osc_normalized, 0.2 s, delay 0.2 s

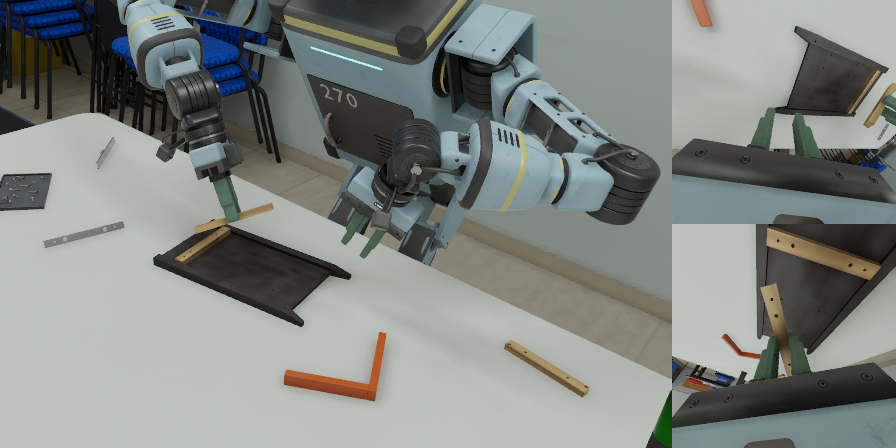R 493 27 871, 3 50 -87, -79 -52 -33, 15. L 420 237 874, 0 -39 -92, 21 -90 39, 26. Base. Camera 1223 771 1461, -70 -51 -50, -62 78 8

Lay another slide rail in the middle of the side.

[-0.022, 0.023, -0.031, -0.223, -0.145, 0.401, 0.99, -0.069, 0.129, 0.023, 0.218, -0.048, -0.260, 0.52, 0.000, 0.000, 0.000]
